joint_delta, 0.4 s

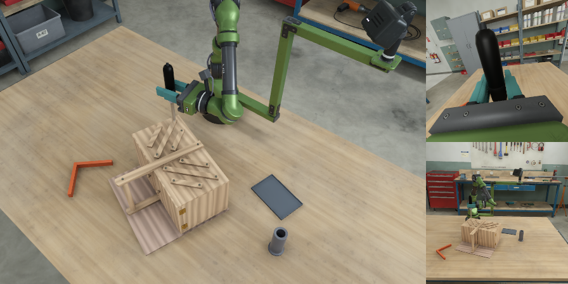R joints -42 13 0 122 -124 145 -98, 289 7 1072, 18 -98 0, -98 -18 0, 34. Camera 813 622 1745, -50 -41 -76, -63 77 0

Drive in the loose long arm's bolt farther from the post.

R502504502503503499511466
